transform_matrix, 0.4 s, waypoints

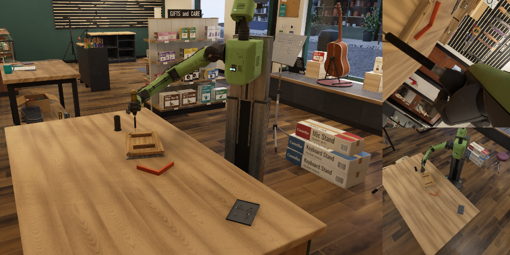R 539 -485 208, 95 -31 -3, 31 95 -3, 0, tips 35 64 102, 20 38 67, 5 37 67, -10 34 60. Base. Camera 1891 712 750, -82 -47 -34, -50 87 1
matrix: -0.040 0.308 0.951 0.539 -0.021 0.951 -0.309 -0.485 -0.999 -0.033 -0.031 0.208; gripper: 0.000; thumb: 0.035 0.064 0.102; index: 0.020 0.038 0.067; middle: 0.005 0.037 0.067; ring: -0.010 0.034 0.060
base: 0.000 0.000 0.000

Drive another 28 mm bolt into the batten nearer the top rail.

matrix: -0.050 0.322 0.945 0.538 -0.023 0.946 -0.323 -0.486 -0.998 -0.038 -0.040 0.203; thumb: 0.035 0.065 0.102; index: 0.021 0.046 0.057; middle: 0.005 0.045 0.060; ring: -0.010 0.041 0.054
